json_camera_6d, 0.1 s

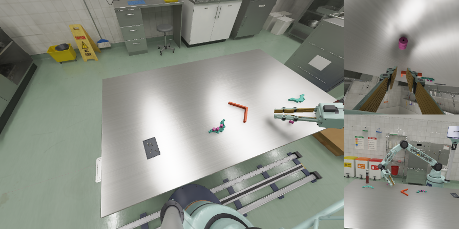R 697 -6 748, -76 -5 65, -47 73 -49, 36. Base. Head 38 56. Camera 666, 0 -56 -83
{"arm": {"position": [0.697, -0.006, 0.748], "rotation": [0.451, 0.678, 0.580, -0.467, 0.733, -0.494], "gripper": 0.036}, "base": [0.000, 0.000, 0.000], "head": [0.666, 0.974]}

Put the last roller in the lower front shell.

{"arm": {"position": [0.697, -0.006, 0.748], "rotation": [0.459, 0.679, 0.573, -0.467, 0.733, -0.494], "gripper": 0.035}, "base": [0.000, 0.000, 0.000], "head": [0.666, 0.974]}
